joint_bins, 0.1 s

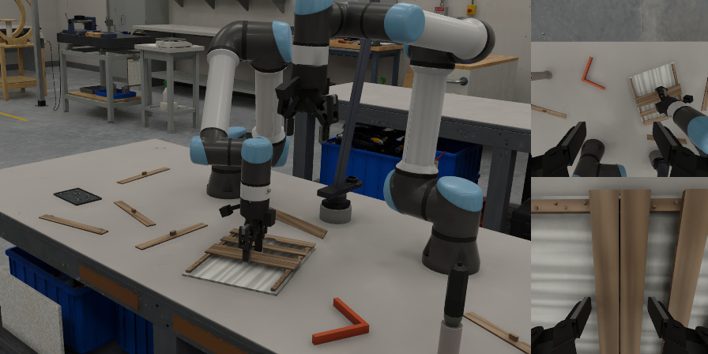R joints 38 26 108 135 90 109, 428 35 32, 2 0 -100, -94 -33 -2, 75. L joints 5 -4 87 82 90 5, 503 248 398, 1 0 -100, 0 -100 0, 85. Camera 1555 1042 698, -72 -62 -29, -66 75 3

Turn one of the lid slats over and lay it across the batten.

128 123 128 123 128 127 223 128 128 128 128 128 128 255
